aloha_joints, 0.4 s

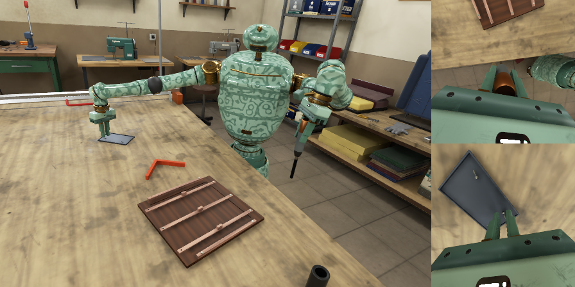R joints 69 62 -36 46 102 -114 123, 510 -652 33, 0 0 -100, 94 -34 0, 14. L joints 106 28 -59 59 134 -138 15, 660 228 260, 8 -20 -98, -93 -37 0, 30. Torso joints 198. Base. Camera 1481 127 598, -87 -20 -45, -26 96 8
[1.857, 0.483, -1.023, 1.030, 2.341, -2.410, 0.266, 0.27, 1.204, 1.080, -0.630, 0.803, 1.773, -1.998, 2.152, 0.13, 0.198, 0.000, 0.000, 0.000]

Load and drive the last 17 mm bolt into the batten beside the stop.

[1.859, 0.483, -1.024, 1.029, 2.343, -2.411, 0.267, 0.00, 1.188, 1.077, -0.627, 0.793, 1.759, -1.967, 2.121, 0.13, 0.198, 0.000, 0.000, 0.000]
